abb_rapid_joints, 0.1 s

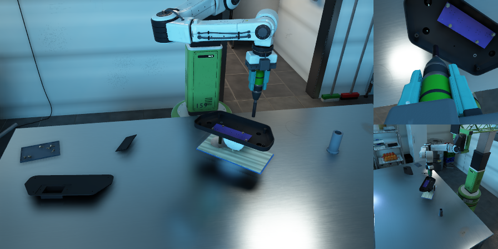R joints 51 83 -86 116 -95 97 -114, 705 48 301, 0 0 -100, -1 -100 0, 35. Torso joints 491. Base. Camera 1739 -351 844, -83 12 -55, 14 99 0
MoveAbsJ [50.5,82.9,-85.8,116.5,-94.6,97.1,-114.0], vmax, fine, tool0;
g_MoveTo 35.3;
Set_torso [490.7];
Set_base [0.0,0.0,0.0];

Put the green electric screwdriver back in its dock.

MoveAbsJ [41.4,83.5,-85.5,113.4,-94.4,96.6,-108.0], vmax, fine, tool0;
g_MoveTo 0.4;
Set_base [0.0,0.2,0.0];
